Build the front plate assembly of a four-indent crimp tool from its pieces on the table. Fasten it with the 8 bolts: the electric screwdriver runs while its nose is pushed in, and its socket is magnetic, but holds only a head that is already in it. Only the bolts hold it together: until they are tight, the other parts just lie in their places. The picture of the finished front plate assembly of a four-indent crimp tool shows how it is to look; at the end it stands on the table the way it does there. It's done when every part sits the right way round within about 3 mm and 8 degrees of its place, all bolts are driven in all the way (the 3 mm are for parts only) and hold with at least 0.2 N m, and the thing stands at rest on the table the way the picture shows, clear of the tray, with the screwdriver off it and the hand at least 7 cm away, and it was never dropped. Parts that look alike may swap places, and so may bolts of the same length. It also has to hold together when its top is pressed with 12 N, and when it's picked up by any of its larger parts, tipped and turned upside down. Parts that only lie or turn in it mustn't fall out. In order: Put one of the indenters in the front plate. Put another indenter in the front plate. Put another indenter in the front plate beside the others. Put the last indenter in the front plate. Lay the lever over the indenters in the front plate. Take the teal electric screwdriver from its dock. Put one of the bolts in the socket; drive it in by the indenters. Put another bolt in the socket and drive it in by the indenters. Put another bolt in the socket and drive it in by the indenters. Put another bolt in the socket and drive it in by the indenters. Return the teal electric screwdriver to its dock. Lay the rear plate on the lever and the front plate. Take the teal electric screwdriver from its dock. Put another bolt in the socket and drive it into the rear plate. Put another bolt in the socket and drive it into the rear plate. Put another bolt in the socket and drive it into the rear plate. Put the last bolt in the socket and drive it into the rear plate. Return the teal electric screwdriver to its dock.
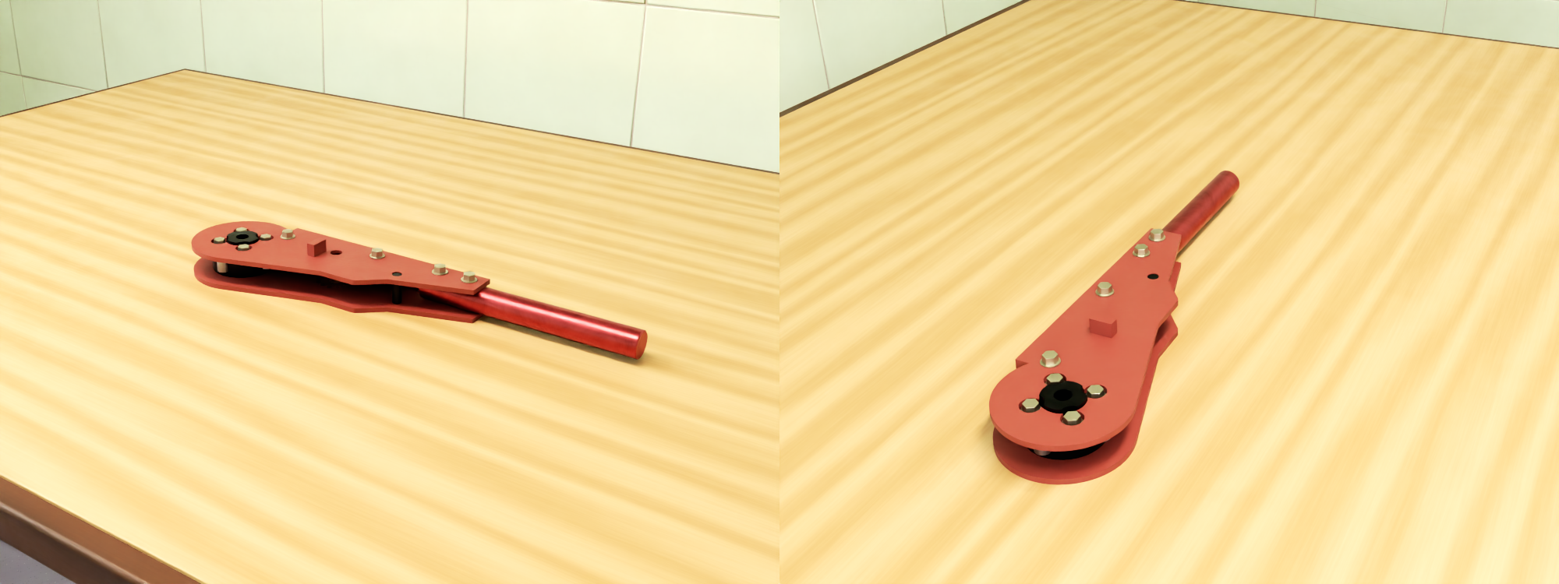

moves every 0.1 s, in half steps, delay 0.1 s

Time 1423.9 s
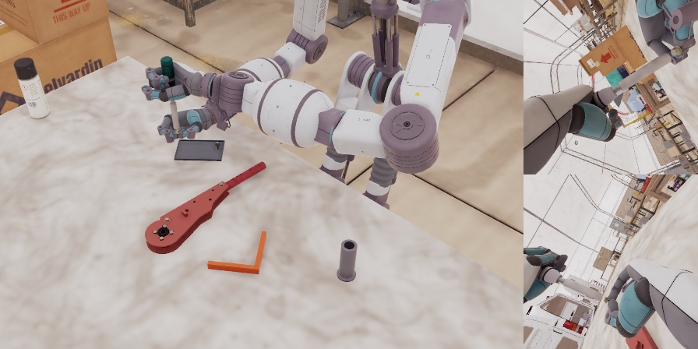C541 R437753581501484401400505498000t524550632i529568635m509556579e535762721 L419706574404498472528505404000t547423628i530448580m507450580e572696501

hold
Rt504516491
hold
hold
hold
hold
hold
hold
Lm501500499
hold
hold
Li501493493
hold
hold
Lm499499499
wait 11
Rt505516491
hold
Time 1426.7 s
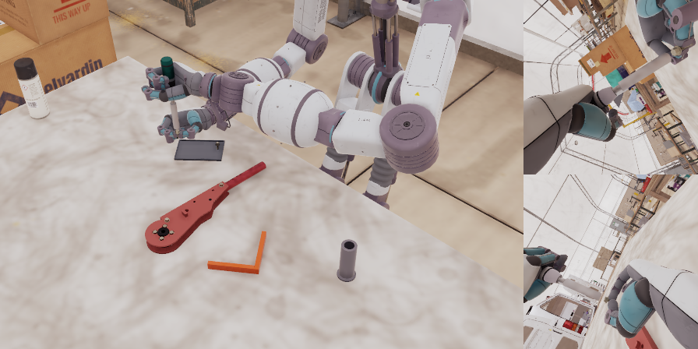C541 R437753581501484401400505498000t525550632i529568635m509556579e535762721 L419706574404498472528505404000t547423628i530448580m507450580e572696501

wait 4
Lm501500499
hold
Li501493494
hold
hold
hold
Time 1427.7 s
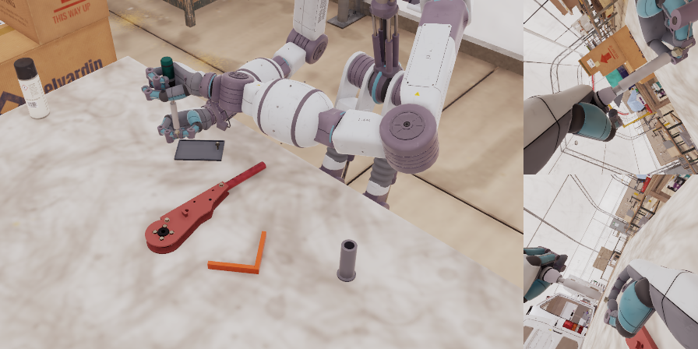C541 R437753581501484401400505498000t526550632i529568635m509556579e535762721 L419706574404498472528505404000t547423628i530448580m508450580e572696501

Lm499499499
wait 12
Lm501499499
Rt503516492
hold
hold
Ri503482487 Li500493494
hold
Lm499500499
hold
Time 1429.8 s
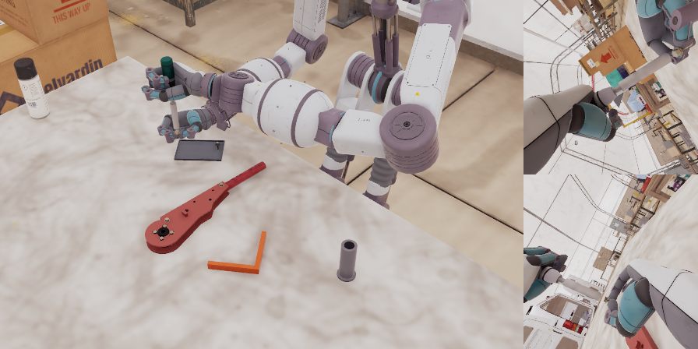C541 R437753581501484401400505498000t525551632i528568635m509556579e535762721 L419706574404498472528505404000t547423628i529448580m508450580e572696501

hold
Rt503513493i503484489
Rm500500501 Li501493493
Ri503484488
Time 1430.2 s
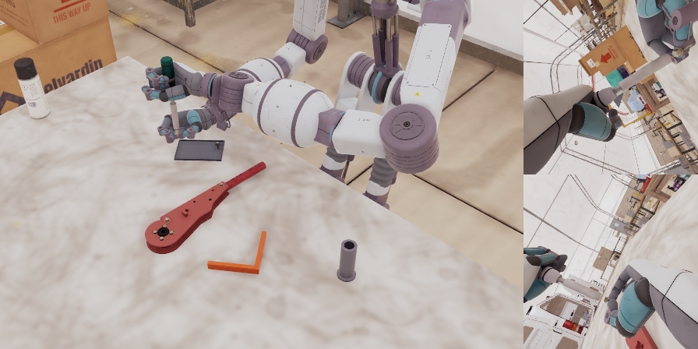C541 R437753581501484401400505498000t526551632i528568635m509556579e535762721 L419706574404498472528505404000t547423628i529448580m507450580e572696501

Rt503514493i503483488 Li502493493
Rt503515492
Ri503482487
Ri504482487m500500499 Lm501499499
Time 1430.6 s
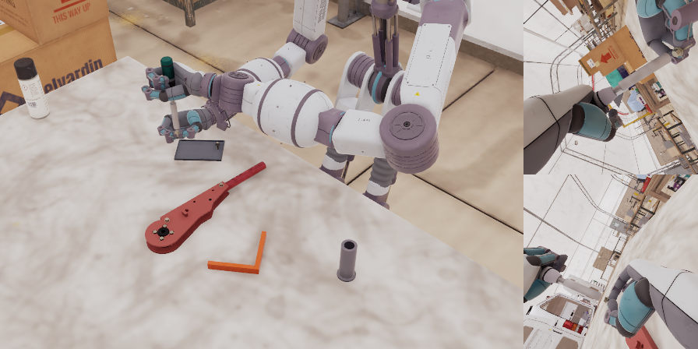C541 R437753581501484401400505498000t526551632i528568635m509556579e535762721 L419706574404498472528505404000t547423628i530448580m507450580e572696501

hold
hold
hold
hold
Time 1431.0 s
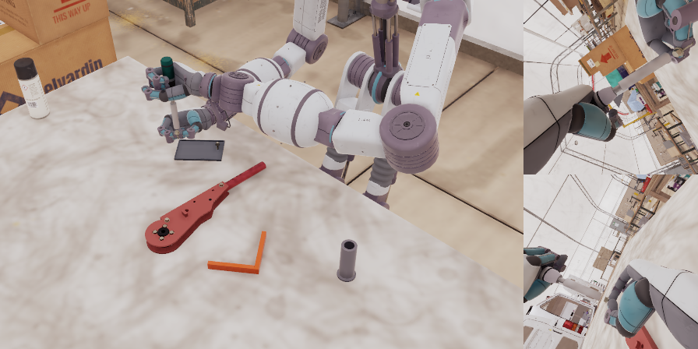C541 R437753581501484401400505498000t525551632i527568635m509556579e535762721 L419706574404498472528505404000t547423628i530448580m507450580e572696501

hold
hold
Lm499500499
hold
hold
Lm500499499
hold
hold
hold
Li500493494
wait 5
Li501493494
hold
Rt502515492
hold
Ri504482486 Li502493494
hold
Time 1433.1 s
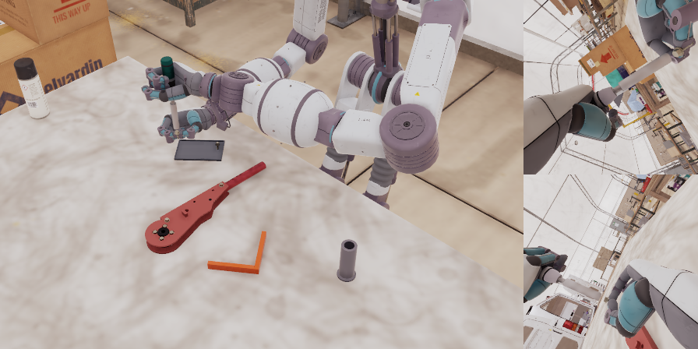C541 R437753581501484401400505498000t525551632i527568635m509556579e535762721 L419706574404498472528505404000t547423628i529448580m507450580e572696501

hold
Rt502514493
hold
hold
hold
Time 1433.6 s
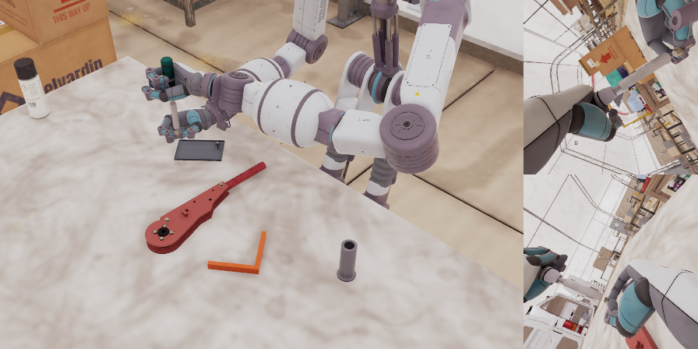C541 R437753581501484401400505498000t526551632i528568635m509556579e535762721 L419706574404498472528505404000t547423628i530448580m507450580e572696501

hold
hold
Li500493493m501500499
hold
hold
Lm500500499
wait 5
Li501493494m499499499
hold
hold
hold
Li502493493
hold
